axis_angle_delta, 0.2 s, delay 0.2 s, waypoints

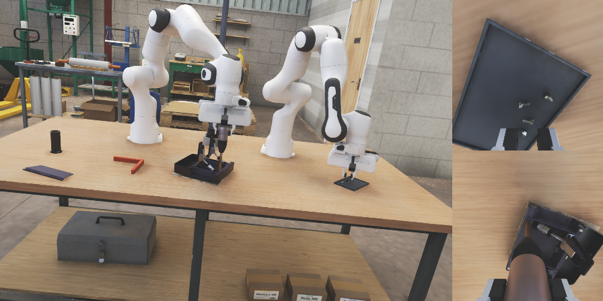R 532 53 212, 1 0 -100, -1 -100 0, 37. L 387 629 37, 0 0 -100, -31 -95 0, 17. Camera 1781 46 527, -95 2 -30, -1 99 10

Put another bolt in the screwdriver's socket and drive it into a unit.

right position: 0.0 0.1 0.0; rotation: 0.68 -0.48 0.55 0.4; gripper: 2.7
left position: 0.0 0.0 -0.2; rotation: 0.00 -0.01 -1.00 28.9
